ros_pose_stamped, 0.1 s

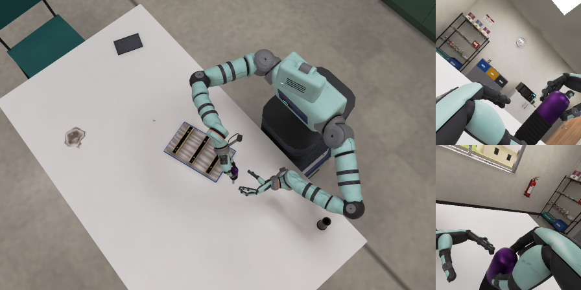R 527 55 270, -22 29 -93, 74 67 3, 17, tips 13 19 104, 13 59 106, 5 38 53. L 505 108 208, 39 -92 6, -92 -39 -8, 74, tips 13 4 105, 17 -81 107, 4 -83 105. Base. Camera 833 428 1909, -19 -29 -94, -76 64 -5
right_pose: {position: {x: 0.5274, y: 0.0545, z: 0.2695}, orientation: {x: -0.395, y: -0.900, z: -0.091, w: 0.164}}
right_gripper: {position: 0.0172}
right_thumb: {thumb_x: 0.0125, thumb_y: 0.0187, thumb_z: 0.1043}
right_index: {index_x: 0.0129, index_y: 0.0594, index_z: 0.1055}
right_middle: {middle_x: 0.0052, middle_y: 0.0375, middle_z: 0.0530}
left_pose: {position: {x: 0.5047, y: 0.1076, z: 0.2080}, orientation: {x: 0.555, y: -0.401, z: 0.624, w: 0.377}}
left_gripper: {position: 0.0741}
left_thumb: {thumb_x: 0.0129, thumb_y: 0.0043, thumb_z: 0.1046}
left_index: {index_x: 0.0172, index_y: -0.0814, index_z: 0.1066}
left_middle: {middle_x: 0.0035, middle_y: -0.0834, middle_z: 0.1055}
base: {forward: 0.0000, left: 0.0000, turn_left: 0.000}

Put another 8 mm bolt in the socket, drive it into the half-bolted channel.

right_pose: {position: {x: 0.5273, y: 0.0544, z: 0.2708}, orientation: {x: -0.395, y: -0.900, z: -0.091, w: 0.163}}
right_gripper: {position: 0.0025}
right_thumb: {thumb_x: 0.0167, thumb_y: 0.0526, thumb_z: 0.0904}
right_index: {index_x: 0.0186, index_y: 0.0259, index_z: 0.0904}
left_pose: {position: {x: 0.5046, y: 0.1078, z: 0.2082}, orientation: {x: 0.555, y: -0.401, z: 0.624, w: 0.377}}
left_gripper: {position: 0.0752}
left_thumb: {thumb_x: 0.0130, thumb_y: 0.0046, thumb_z: 0.1045}
left_index: {index_x: 0.0173, index_y: -0.0837, index_z: 0.1059}
left_middle: {middle_x: 0.0036, middle_y: -0.0839, middle_z: 0.1054}
base: {forward: 0.0000, left: 0.0002, turn_left: 0.000}
